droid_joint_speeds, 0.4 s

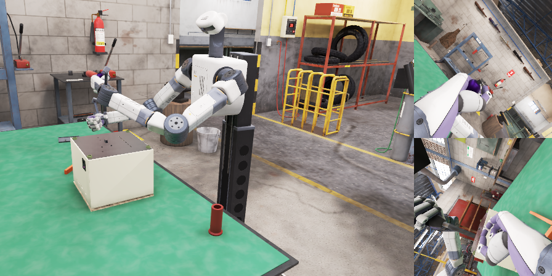R joints 33 27 -32 72 141 -59 8, 583 -77 220, -38 87 30, 90 42 -8, 0, tips 18 40 105, 19 52 108, 7 43 68, -10 41 61, -21 40 55. L joints 59 13 -49 78 133 -47 18, 541 -132 400, -64 -76 9, -77 63 -11, 0, tips 35 -63 103, 20 -37 69, 6 -36 69, -9 -32 65, -22 -30 62. Torso joints 678. Base. Camera 834 1456 655, -44 -84 -32, -89 45 5

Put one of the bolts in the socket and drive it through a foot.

[0.00, 0.01, 0.00, 0.02, 0.00, 0.01, 0.01, 1.00, 0.000, 0.000, 0.000, 0.000, 0.000, 0.000, 0.000, 0.000, 0.000, 0.000, 0.000, 0.000, 0.000, 0.000, 0.000, 0.00, 0.00, 0.00, 0.00, 0.00, 0.00, 0.00, 1.00, 0.000, 0.000, 0.000, 0.000, 0.000, 0.000, 0.000, 0.000, 0.000, -0.001, 0.000, 0.002, 0.000, 0.000, 0.000, 0.000, 0.000, 0.000, 0.000]
